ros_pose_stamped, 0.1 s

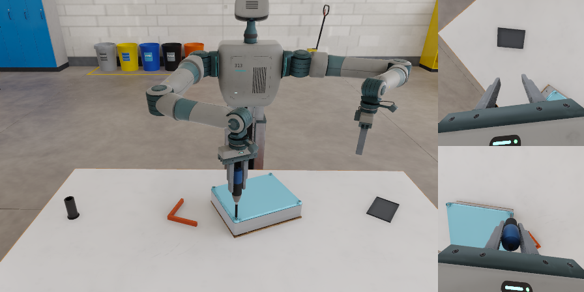R 672 -83 229, -1 -1 -100, 39 -92 0, 37. L 437 440 259, 0 -1 -100, 90 -43 0, 60. Base. Camera 1648 -142 896, -89 0 -46, 0 100 -1
right_pose: {position: {x: 0.6718, y: -0.0833, z: 0.2287}, orientation: {x: 0.980, y: 0.197, z: -0.007, w: 0.002}}
right_gripper: {position: 0.0372}
left_pose: {position: {x: 0.4374, y: 0.4402, z: 0.2591}, orientation: {x: 0.845, y: 0.535, z: -0.003, w: 0.002}}
left_gripper: {position: 0.0599}
base: {forward: 0.0000, left: 0.0000, turn_left: 0.000}

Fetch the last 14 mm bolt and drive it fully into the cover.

right_pose: {position: {x: 0.6717, y: -0.0823, z: 0.2297}, orientation: {x: 0.980, y: 0.197, z: -0.008, w: 0.004}}
right_gripper: {position: 0.0006}
left_pose: {position: {x: 0.4374, y: 0.4403, z: 0.2592}, orientation: {x: 0.845, y: 0.535, z: -0.003, w: 0.002}}
base: {forward: 0.0000, left: -0.0001, turn_left: 0.001}
